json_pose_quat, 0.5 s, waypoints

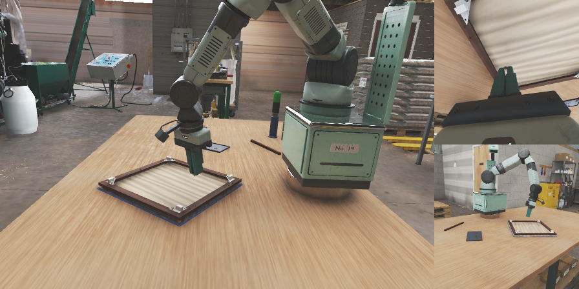R 391 101 86, -13 -15 -98, 74 -67 0, 6. Camera 373 879 396, -4 -96 -29, -100 3 5
{"arm": {"position": [0.391, 0.101, 0.086], "rotation": [0.041, 0.910, 0.402, -0.089], "gripper": 0.006}}

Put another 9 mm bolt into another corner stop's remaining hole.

{"arm": {"position": [0.405, 0.193, 0.083], "rotation": [-0.023, 0.904, 0.424, 0.054], "gripper": 0.000}}
